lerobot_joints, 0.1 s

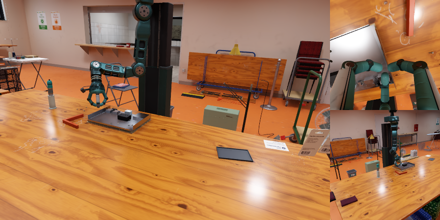R joints 47 -2 102 41 -98 96, 327 -162 67, 1 0 -100, -73 -68 -1, 15, tips 0 -15 136, 13 8 136, -14 8 136. Torso joints 753. Base. Camera 1257 692 494, -86 -38 -34, -41 91 5
{"j1.pos": 47.5, "j2.pos": -1.9, "j3.pos": 102.2, "j4.pos": 41.0, "j5.pos": -98.2, "j6.pos": 96.2, "grip.pos": 10, "thumb_x.pos": 0.0, "thumb_y.pos": -15.4, "thumb_z.pos": 136.1, "index_x.pos": 13.4, "index_y.pos": 7.7, "index_z.pos": 136.1, "middle_x.pos": -14.2, "middle_y.pos": 8.2, "middle_z.pos": 136.3, "t1.pos": 753.0, "forward.pos": 0.0, "left.pos": 0.0, "turn_left.pos": 0.0}

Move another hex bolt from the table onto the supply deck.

{"j1.pos": 55.1, "j2.pos": 5.0, "j3.pos": 94.2, "j4.pos": 40.5, "j5.pos": -104.1, "j6.pos": 87.5, "grip.pos": 10, "thumb_x.pos": 0.0, "thumb_y.pos": -14.6, "thumb_z.pos": 136.0, "index_x.pos": 13.8, "index_y.pos": 7.9, "index_z.pos": 136.0, "middle_x.pos": -14.3, "middle_y.pos": 8.2, "middle_z.pos": 136.2, "t1.pos": 753.0, "forward.pos": 0.1, "left.pos": 0.0, "turn_left.pos": 0.0}
